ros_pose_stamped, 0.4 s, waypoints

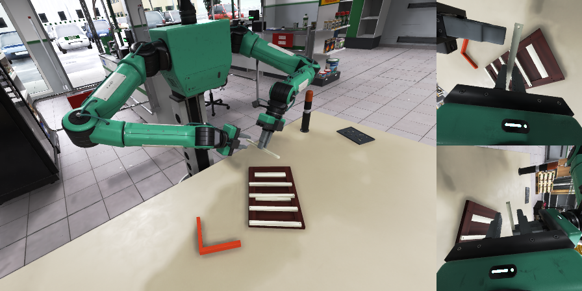R 482 -68 175, 1 87 -49, 0 49 87, 33. L 545 -37 169, 1 -48 -88, 0 88 -48, 12. Base. Camera 1031 -543 643, -71 44 -55, 59 80 -11
right_pose: {position: {x: 0.4820, y: -0.0681, z: 0.1745}, orientation: {x: 0.001, y: 0.862, z: 0.507, w: 0.002}}
right_gripper: {position: 0.0325}
left_pose: {position: {x: 0.5451, y: -0.0366, z: 0.1693}, orientation: {x: -0.002, y: 0.969, z: -0.247, w: 0.003}}
left_gripper: {position: 0.0115}
base: {forward: 0.0000, left: 0.0000, turn_left: 0.000}

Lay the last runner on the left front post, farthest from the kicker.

right_pose: {position: {x: 0.4833, y: -0.2195, z: 0.1940}, orientation: {x: 0.000, y: 0.934, z: 0.356, w: 0.003}}
left_pose: {position: {x: 0.5426, y: -0.0051, z: 0.1215}, orientation: {x: -0.164, y: 0.975, z: -0.146, w: -0.019}}
left_gripper: {position: 0.0000}
base: {forward: 0.0000, left: -0.0001, turn_left: 0.000}
